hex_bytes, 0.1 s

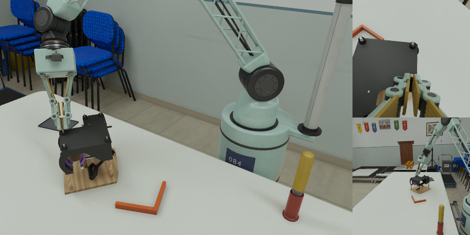R -366 504 836, 12 85 -52, -96 -3 -28, 5. Base. Camera 1461, 1 49 87, 100 -2 0

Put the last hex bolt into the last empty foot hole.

800800800800800800E3A800800800
